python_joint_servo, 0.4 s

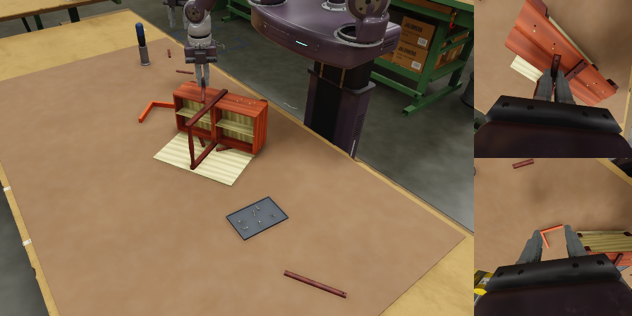R joints 54 30 7 122 0 21 -90, 255 -457 292, 0 1 -100, -58 82 1, 45. L joints -49 41 30 75 0 35 106, 356 -145 224, -1 2 -100, -83 55 1, 12. Torso joints 851. Base. Camera 906 780 802, -46 -62 -64, -80 60 0
right.servo_j([0.948, 0.521, 0.124, 2.136, 0.005, 0.359, -1.574])
right.gripper.move(0.045)
left.servo_j([-0.849, 0.716, 0.523, 1.304, -0.007, 0.610, 1.842])
left.gripper.move(0.012)
torso.move(0.851)
base.move(0.000, 0.000, 0.000)

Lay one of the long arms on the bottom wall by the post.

right.servo_j([0.947, 0.520, 0.124, 2.138, 0.005, 0.360, -1.573])
left.servo_j([-0.923, 0.890, 0.444, 1.125, -0.002, 0.687, 2.168])
left.gripper.move(0.007)
